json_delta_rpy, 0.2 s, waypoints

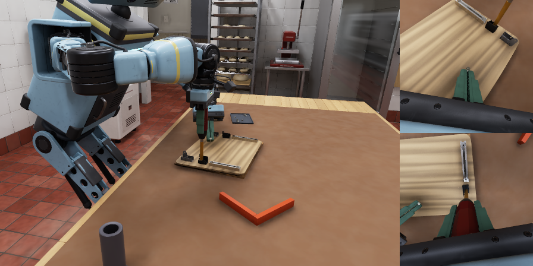R 489 -248 133, 0 0 -100, -1 -100 0, 30. L 487 -93 41, 22 -63 -74, -94 -33 0, 2. Base. Camera 662 -1072 426, -20 92 -35, 98 22 2

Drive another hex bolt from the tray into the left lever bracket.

{"right": {"position": {"x": 0.7, "y": 0.0, "z": -0.5}, "rotation": {"roll": 0.1, "pitch": -0.1, "yaw": 0.0}, "grip": 0.00}, "left": {"position": {"x": 2.3, "y": -5.9, "z": -9.5}, "rotation": {"roll": 0.0, "pitch": 0.0, "yaw": 0.1}, "grip": 0.00}, "base": {"forward": 0.0, "left": -0.1, "turn_left": 0.0}}
